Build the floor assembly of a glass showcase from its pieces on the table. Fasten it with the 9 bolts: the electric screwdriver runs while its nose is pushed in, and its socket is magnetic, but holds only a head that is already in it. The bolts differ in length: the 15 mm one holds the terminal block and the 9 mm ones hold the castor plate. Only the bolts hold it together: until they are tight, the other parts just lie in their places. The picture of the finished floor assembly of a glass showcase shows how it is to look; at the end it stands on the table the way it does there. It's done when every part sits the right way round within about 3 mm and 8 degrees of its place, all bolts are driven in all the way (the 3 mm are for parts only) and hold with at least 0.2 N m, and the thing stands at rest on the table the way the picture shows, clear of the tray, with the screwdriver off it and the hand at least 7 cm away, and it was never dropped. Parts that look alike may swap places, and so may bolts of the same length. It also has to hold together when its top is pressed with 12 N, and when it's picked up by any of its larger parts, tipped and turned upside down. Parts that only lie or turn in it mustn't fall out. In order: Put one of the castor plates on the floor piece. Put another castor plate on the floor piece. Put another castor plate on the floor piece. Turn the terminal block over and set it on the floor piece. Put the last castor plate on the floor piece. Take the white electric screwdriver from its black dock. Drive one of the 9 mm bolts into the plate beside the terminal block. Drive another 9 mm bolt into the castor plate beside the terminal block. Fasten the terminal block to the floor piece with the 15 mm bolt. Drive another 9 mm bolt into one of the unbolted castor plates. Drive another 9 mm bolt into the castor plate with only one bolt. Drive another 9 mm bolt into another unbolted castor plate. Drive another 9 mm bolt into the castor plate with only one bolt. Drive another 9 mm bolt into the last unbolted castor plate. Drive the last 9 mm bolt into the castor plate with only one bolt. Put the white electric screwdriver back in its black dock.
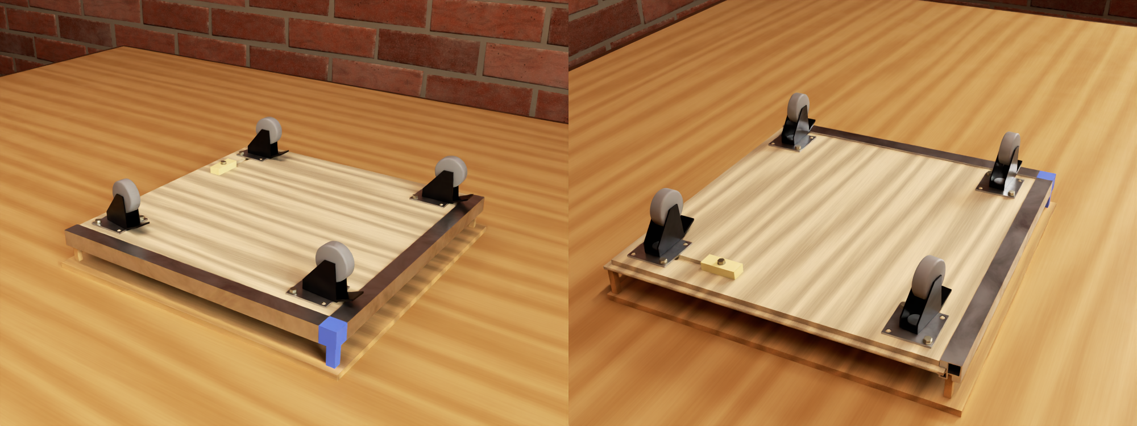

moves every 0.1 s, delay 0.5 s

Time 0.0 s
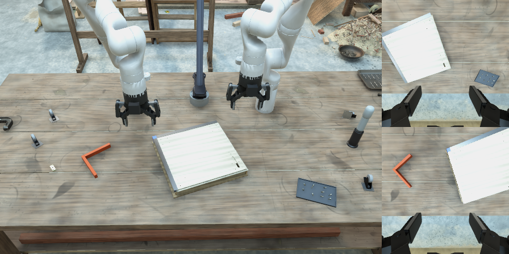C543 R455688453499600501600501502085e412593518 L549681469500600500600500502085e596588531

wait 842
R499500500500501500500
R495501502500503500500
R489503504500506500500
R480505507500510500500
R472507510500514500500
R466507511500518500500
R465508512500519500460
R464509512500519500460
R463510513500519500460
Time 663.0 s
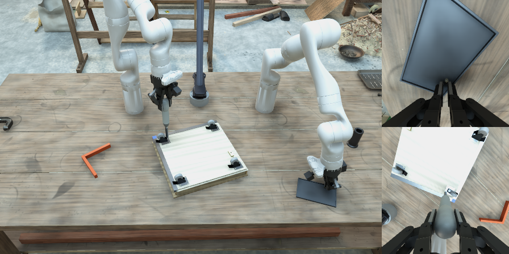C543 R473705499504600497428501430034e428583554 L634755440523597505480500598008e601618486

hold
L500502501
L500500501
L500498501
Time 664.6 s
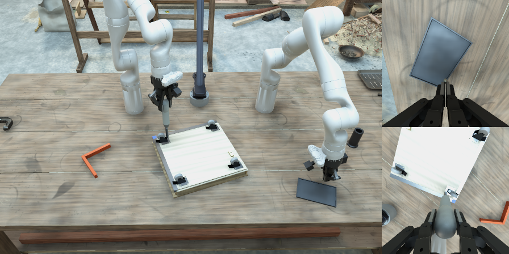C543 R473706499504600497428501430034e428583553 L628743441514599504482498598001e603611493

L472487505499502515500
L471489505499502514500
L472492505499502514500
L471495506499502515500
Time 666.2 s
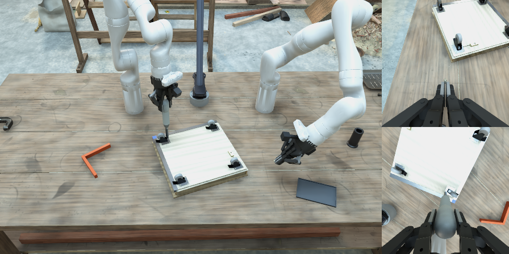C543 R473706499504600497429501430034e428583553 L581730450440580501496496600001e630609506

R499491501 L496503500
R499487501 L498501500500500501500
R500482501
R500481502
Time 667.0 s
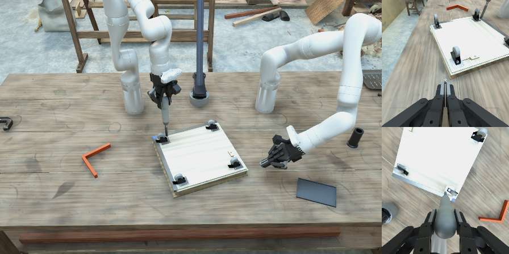C543 R472702500504600497428501430034e427583556 L570736452426567499499499600001e643621500

hold
hold
hold
hold
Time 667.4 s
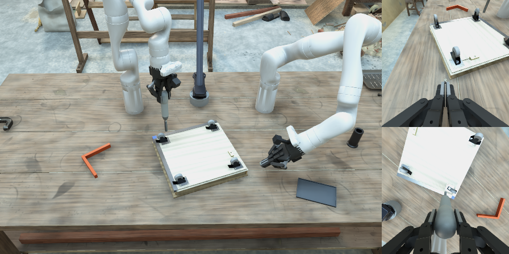C543 R472695500504600497428501430034e426583560 L570736452426567499499499600001e643622500

hold
hold
hold
hold
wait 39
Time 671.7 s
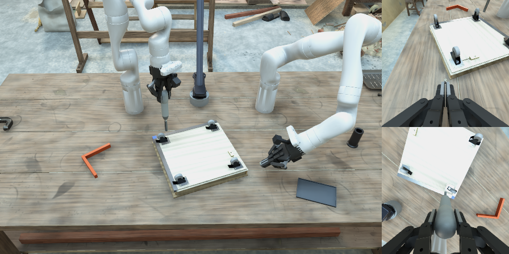C543 R472695500504600497428501430034e426583560 L570736452426567499499499600001e643622500

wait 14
R505497497500499499500
R511494493
R522489487500497498500
R531487482500496497500
R538485477500495496500
R540486476500495496500
R543487475499494495500
R543490475499494495500
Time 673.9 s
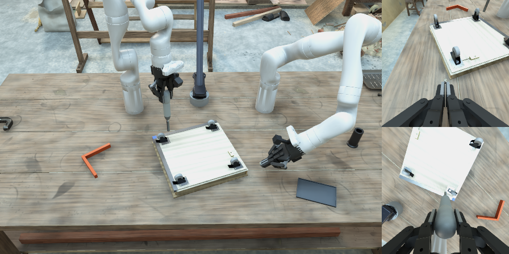C543 R475694498505600497429502429034e426583558 L570736452426567499499499600001e643621500

R543491474499495495500
R543492474500495495500
R542494475499495495500
R542496475499495495500
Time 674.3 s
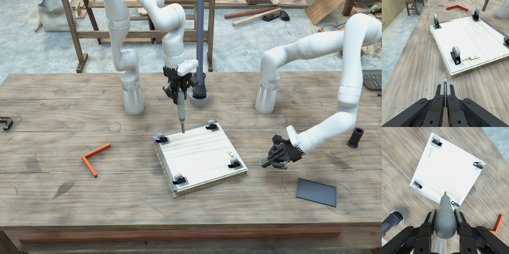C543 R491688489511599498435505424034e431584547 L570736452426567499499499600001e643621500

R543497475499495495500
R543498474499495495500
R542500474498494495500
R542501474498494495500
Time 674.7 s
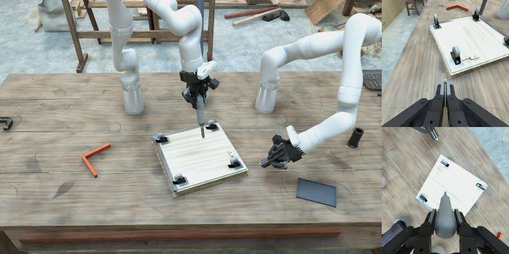C543 R509684478517599498441509419034e438587533 L570736452426567499499499600001e643621500

R541504475499495495500
R540506476499496495500
R535507479498496496500
R530508483498497497500
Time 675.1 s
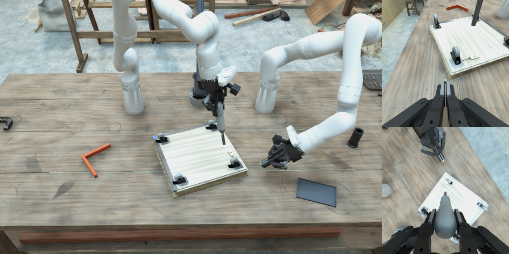C543 R526684467523597499448511415034e447593519 L570736452426567500499499600001e643621500

R520509489499498497500
R512510494
R506507497
R503504499
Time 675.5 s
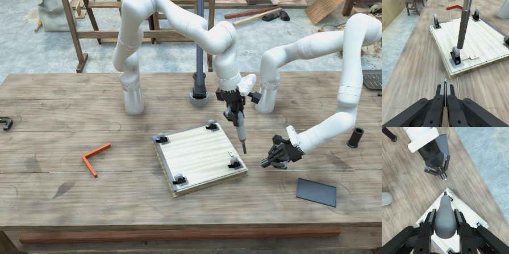C543 R543686457529596499455513411034e458603507 L570736452426567500499499600001e643621500

hold
hold
hold
hold
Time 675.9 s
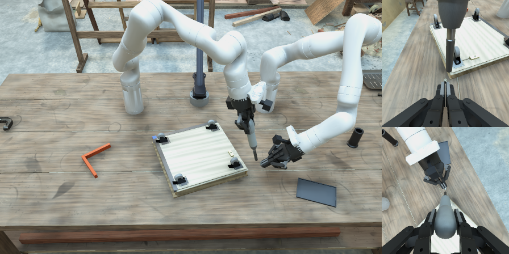C543 R551690452532595499458513410034e464609502 L570736452426567499499499600001e643621500

hold
hold
hold
hold
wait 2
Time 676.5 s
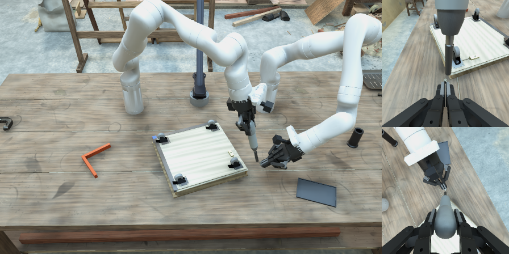C543 R551691452532595499458513410034e465610501 L570736452426567499499499600001e643622500

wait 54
R502500499
R504501498
R506502497
R507500497
R505500498
R503502500 L501499500
R501502501
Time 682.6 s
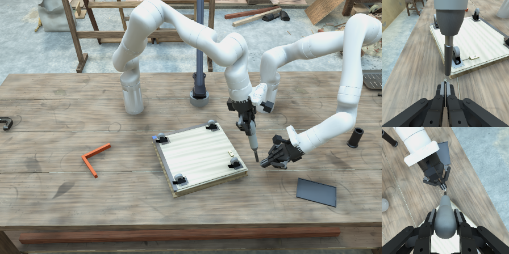C543 R552691452532595499458513410034e465610501 L570736452426567499499499600001e643622500

R499500502
R499500501
R499499497
R501498497
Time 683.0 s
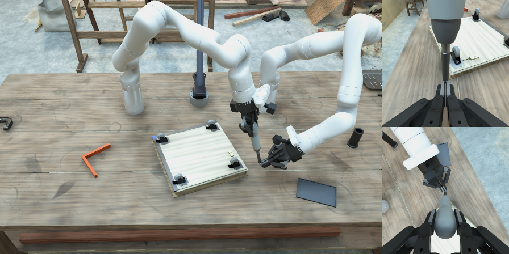C543 R554692451532595499458513410034e467612500 L570736452426567500499499600001e643621500

R502499501
hold
R500500502
R499501500 L499500500
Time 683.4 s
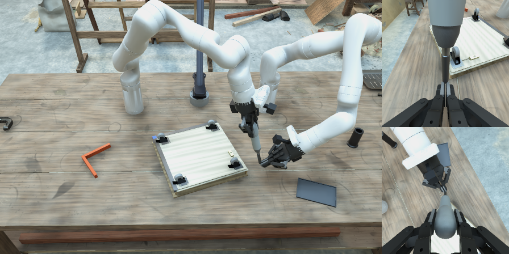C543 R554693451532595498458513410034e466611501 L570736452426567500499499600001e643621500

hold
hold
hold
hold
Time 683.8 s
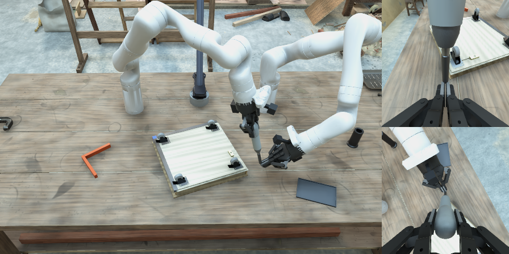C543 R555693451531595498458512410034e467612500 L570736452426567500499499600001e643621500

hold
hold
hold
hold
hold
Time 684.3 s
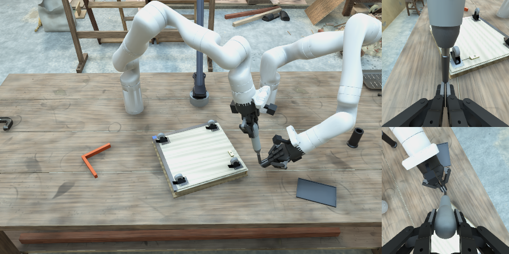C543 R554693451532595499458513410034e467612500 L570736452426567500499499600001e643621500

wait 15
L500500500500500500514
L500500500500500500506
hold
hold
hold
R500496500 L503498500
R499495500 L507496500
R496492500 L516489501
R492490502 L524481503
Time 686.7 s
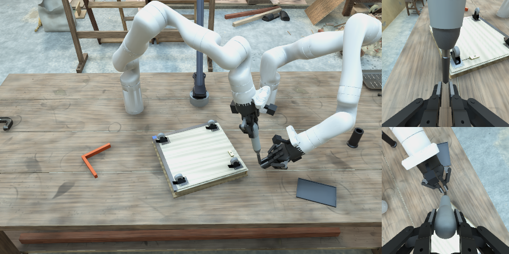C543 R554693451531595499458513410034e467612500 L570736452426567500499499600011e643621500

R483489506500501501500 L531471505e501482522
R474489511501503502500 L532465509
R464489514501504503500 L534464512
R457490517501505504500 L533468515
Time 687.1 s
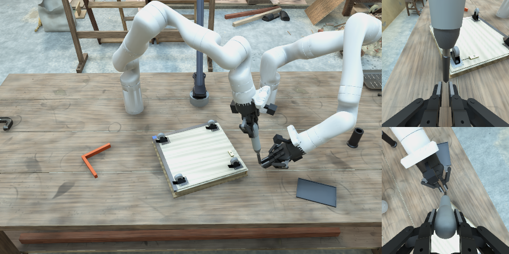C543 R554693452532595499458513410034e467612500 L571735452426567499499499600012e643621501

R454493519501505505500 L527477514500500501500
R454495519501505505500 L519486509
R453497519502505505500 L509495505
R453498520502506505500 L503498502
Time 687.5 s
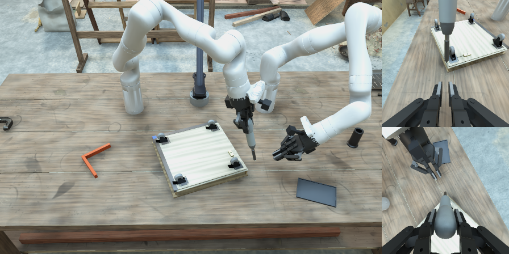C543 R548689454530595499456513411034e462607504 L582724454426567499498500600012e644614510

R454498519501506505500
R454500519501505505500
R454503518501505505500
R454505518501506504500
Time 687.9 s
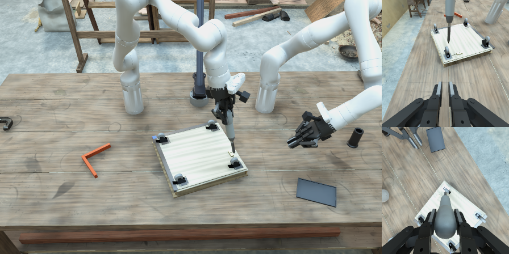C543 R530686462525597497449511414034e451597514 L594714459426567498498500600012e645609519

R454507520501506504500
R453508520501505505500
R454509520501505505500
R454511519500505505500
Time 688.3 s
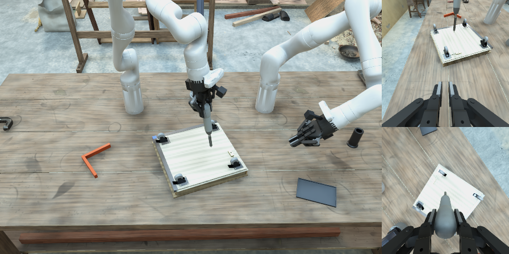C543 R510686470518598497442509419034e441590525 L595714460426567499498500600012e646609520

R457514518500505504500
R463515516500504504500
R473516512501503503500
R483516509501502502500
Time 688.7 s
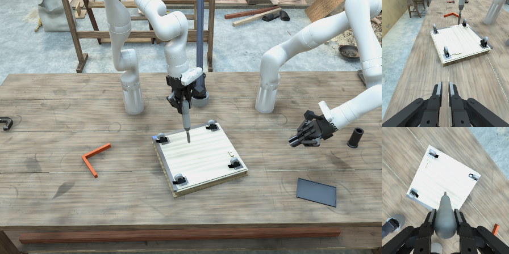C543 R491689478512599497435506424034e433585538 L595714460425567499498500600012e646609519

R492513506500501501500
R497508504
R500503501
hold
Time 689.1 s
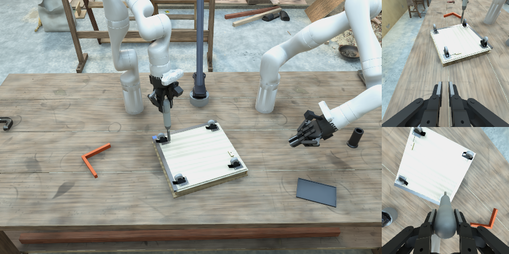C543 R473695486506600496430502429034e429583548 L595714460425567499498500600012e646609519

hold
R500499500
hold
hold
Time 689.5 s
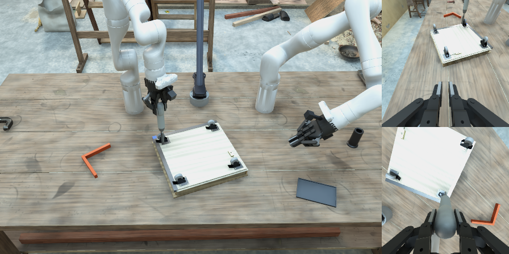C543 R469701489505600497428501430034e428583550 L595714460426567499498500600012e645609519

hold
hold
hold
hold
hold
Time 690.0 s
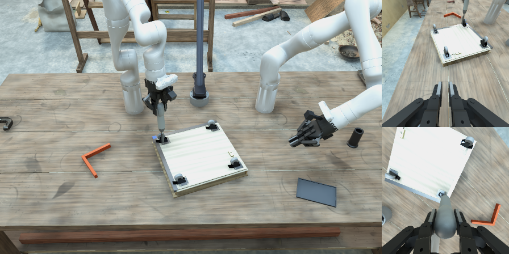C543 R469702489504600497429501430034e428583549 L595714460426567499498500600012e645609519

hold
hold
hold
hold
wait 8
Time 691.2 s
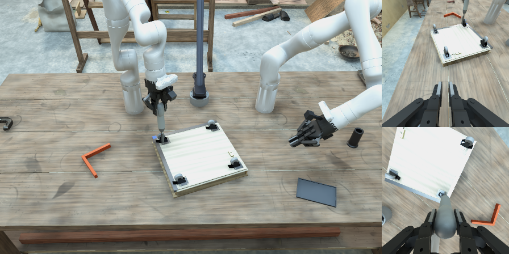C543 R469702489504600497429501430034e428583549 L595714460426567499498500600012e645609519

hold
hold
hold
hold
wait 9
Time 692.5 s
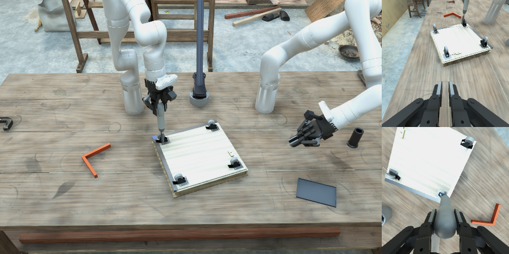C543 R469702489504600497429501430034e428583549 L595714460426567499498500600012e645609519

hold
hold
hold
hold
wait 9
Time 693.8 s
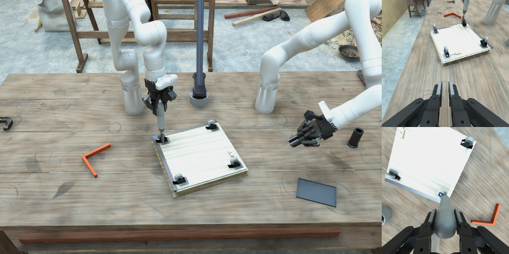C543 R469702489504600497429501430034e428583549 L595714460426567499498500600012e645609519

hold
hold
hold
hold
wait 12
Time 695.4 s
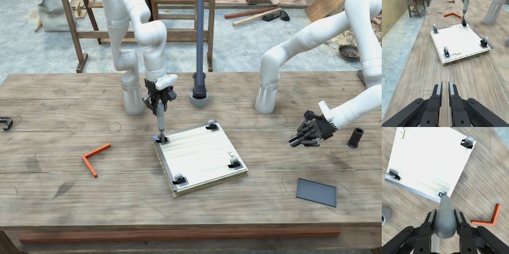C543 R469702489504600497429501430034e428583549 L595714460426567499498500600012e645609519

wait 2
R499500502
R498501503
R498502503
R499502501
hold
R500501500
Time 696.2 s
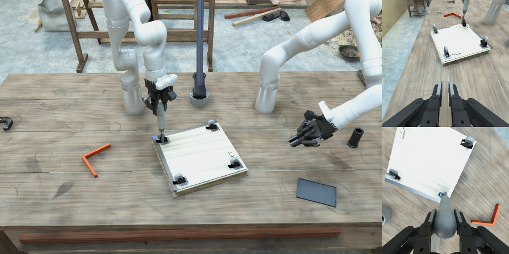C543 R469702489504600497429501430034e428583549 L595714460426567499498500600012e645609519

hold
R499500499
hold
R500499498
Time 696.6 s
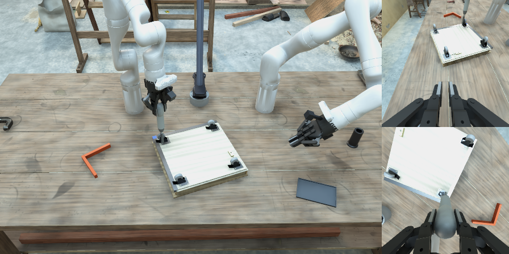C543 R468703490504600497429501430034e428583550 L595714460426567499498500600012e645609519

R502499499
R502499501
R501498502499500501500
R500499503
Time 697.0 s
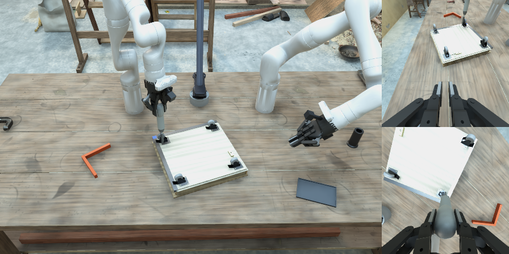C543 R468703490505600497429501430034e428583550 L595714460426567499498500600012e645609519

R499499502
R498499501
R498499499
R500500499
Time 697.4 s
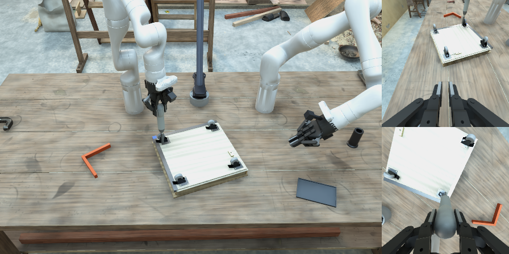C543 R468703490504600497428501430034e428583549 L595714460426567499498500600012e645609519

R501501499
hold
R500500500
hold
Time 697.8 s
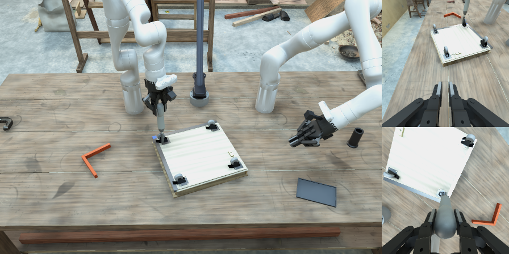C543 R468703490504600496429500430034e428583550 L595714460426567499498500600012e645609519

hold
hold
hold
hold
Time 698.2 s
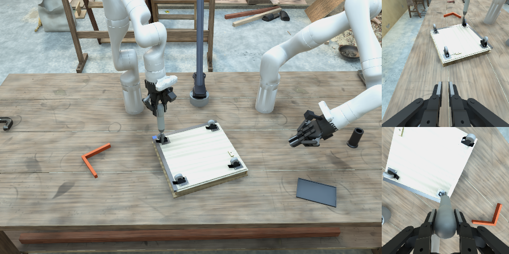C543 R468704490504600497428501430034e428583549 L595714460426567499498500600012e645609519

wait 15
R500500500
R500502500
R500503499
R499504499
R499506500
R499507500
R500507500
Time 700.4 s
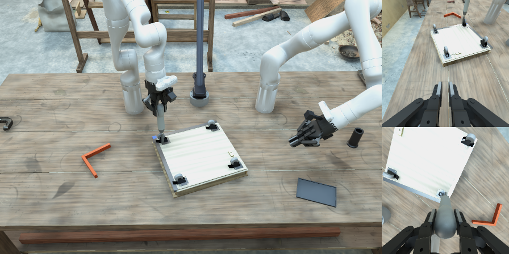C543 R468704490504600497428501430034e428583549 L595714460426567499498500600012e645609519

hold
R499506500
hold
hold
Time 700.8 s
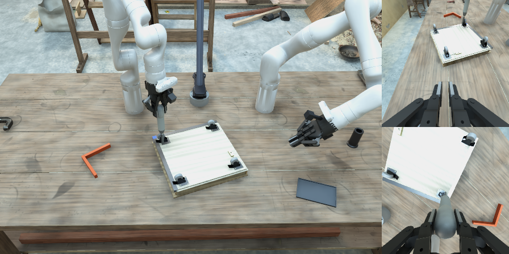C543 R468705490504600497428501430034e429583548 L595714460426567499498500600012e645609519

hold
hold
hold
hold
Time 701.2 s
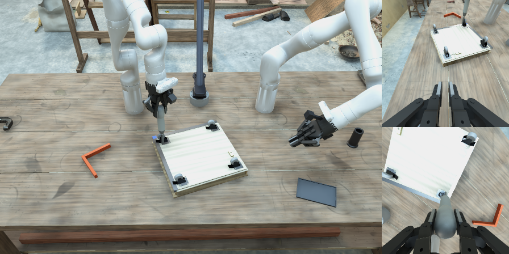C543 R469705489504600497429501430034e429583548 L595714460426567499498500600012e645609519

hold
hold
hold
hold
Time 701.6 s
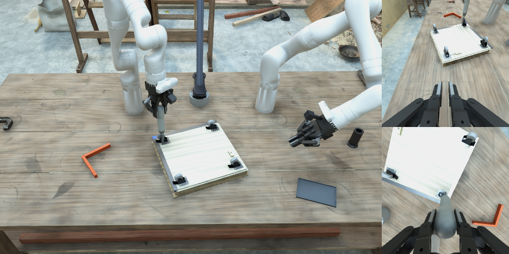C543 R468705489504600497429501430034e429583548 L595714460426567499498500600012e645609519

hold
hold
hold
hold
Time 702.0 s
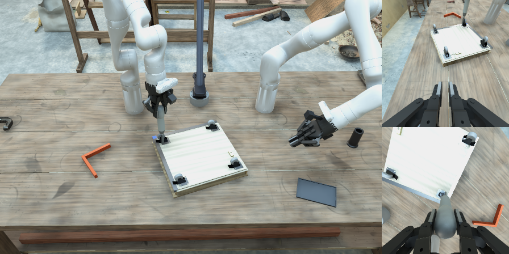C543 R468705489504600497429501430034e429583547 L595714460426567499498500600012e645609519

hold
hold
hold
hold
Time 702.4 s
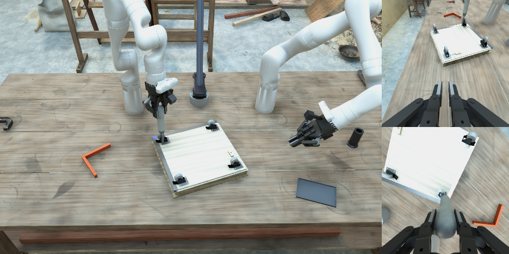C543 R468706489504600497429501430034e429583547 L595714460426567499498500600012e645609519

hold
hold
hold
hold
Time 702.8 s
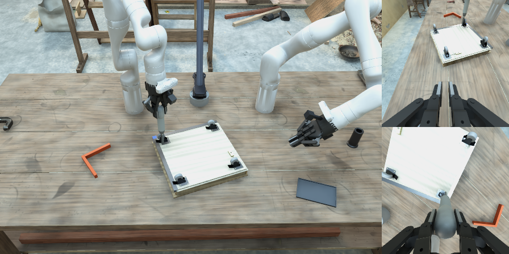C543 R468706489504600497429501430034e429583547 L595714460426567499498500600012e645609519

hold
hold
hold
hold
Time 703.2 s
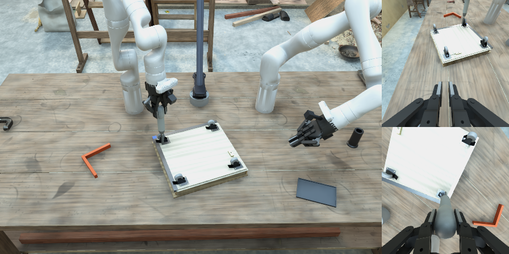C543 R468706489504600497429501430034e429583547 L595714460426567499498500600012e645609519

hold
R499502500
R499498501
R499494501
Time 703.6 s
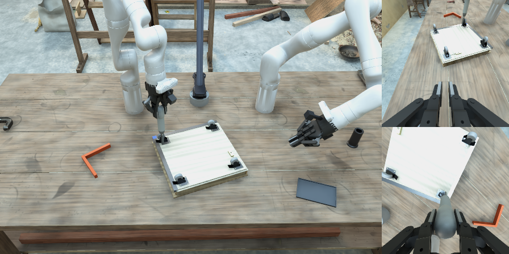C543 R468706489504600497429501430034e429583547 L595714460426567499498500600012e645609519

R499491500
R500485499
R501480498
R504477498
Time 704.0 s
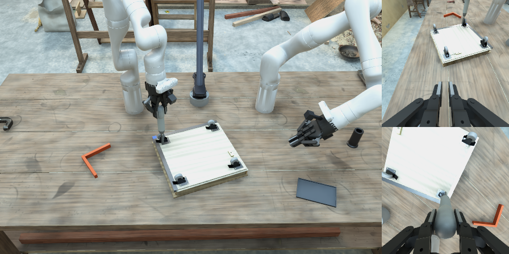C543 R468705489504600497429501430034e429583548 L595714460426567499498500600012e645609519

R509475499
R513475500
R512483501
R508491500
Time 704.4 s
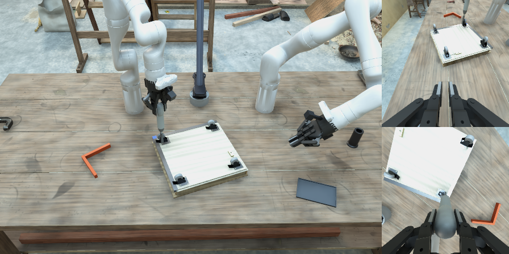C543 R468701489504600496428500430034e428583550 L595714460426567499498500600012e645609519

hold
hold
hold
hold
